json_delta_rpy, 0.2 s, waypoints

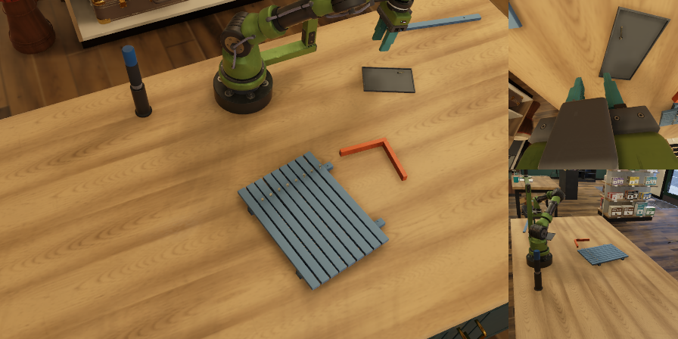R 42 416 82, -2 -19 -98, 100 -9 0, 38. Camera 1026 -385 1171, -53 22 -82, 38 92 -1

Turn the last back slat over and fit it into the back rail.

{"arm": {"position": {"x": -32.1, "y": 39.5, "z": -1.8}, "rotation": {"roll": 0.6, "pitch": 0.0, "yaw": -0.2}}}
